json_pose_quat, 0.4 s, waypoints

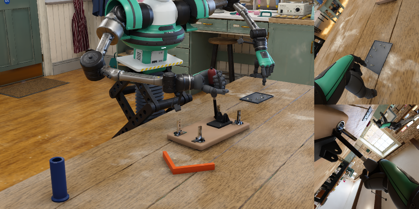R 616 -122 168, 93 36 -3, -35 93 2, 0, tips 35 64 103, 20 37 69, 6 36 69, -9 31 66, -21 29 65. L 375 366 72, -15 7 -99, -90 39 17, 52, tips 15 -1 124, 15 -92 125, 6 -44 74, -10 -40 66, -21 -39 60. Base. Camera 1634 -1265 594, -75 59 -31, 62 78 -1
{"right": {"position": [0.616, -0.122, 0.168], "rotation": [0.682, -0.122, 0.709, 0.133], "gripper": 0.000, "thumb": [0.035, 0.064, 0.103], "index": [0.020, 0.037, 0.069], "middle": [0.006, 0.036, 0.069], "ring": [-0.009, 0.031, 0.066], "little": [-0.021, 0.029, 0.065]}, "left": {"position": [0.375, 0.366, 0.072], "rotation": [0.044, 0.545, -0.834, -0.073], "gripper": 0.052, "thumb": [0.015, -0.001, 0.124], "index": [0.015, -0.092, 0.125], "middle": [0.006, -0.044, 0.074], "ring": [-0.010, -0.040, 0.066], "little": [-0.021, -0.039, 0.060]}, "base": [0.000, 0.000, 0.000]}

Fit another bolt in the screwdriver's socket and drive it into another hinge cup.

{"right": {"position": [0.620, -0.145, 0.163], "rotation": [0.679, -0.069, 0.706, 0.187], "thumb": [0.034, 0.065, 0.102], "index": [0.020, 0.043, 0.056], "middle": [0.006, 0.043, 0.056], "ring": [-0.011, 0.040, 0.051], "little": [-0.022, 0.039, 0.048]}, "left": {"position": [0.375, 0.366, 0.071], "index": [0.015, -0.091, 0.125], "ring": [-0.010, -0.040, 0.065]}}
